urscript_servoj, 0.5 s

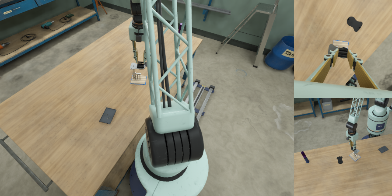R joints 48 35 118 2 27 -166, 477 -488 205, 1 1 -100, -89 -45 -1, 41. Torso joints 166. Base. Camera 19 149 825, 31 -49 -81, -84 -54 0
servoj([0.8361, 0.6054, 2.0666, 0.0299, 0.4638, -2.9048])
rq_move(196)
set_torso([0.166])
set_base([0.000, 0.000, 0.0000])

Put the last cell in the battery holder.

servoj([0.8470, 0.6195, 2.0752, 0.0882, 0.4396, -2.9688])
rq_move(208)
